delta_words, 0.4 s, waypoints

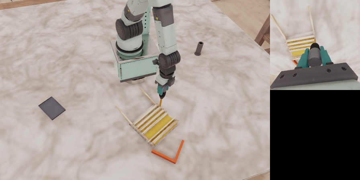R 147 814 649, -1 100 2, 73 -1 69, 36. Camera 1010, 0 78 62, 100 0 0

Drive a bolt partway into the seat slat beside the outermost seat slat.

R up 2 tipaway 0 close 36
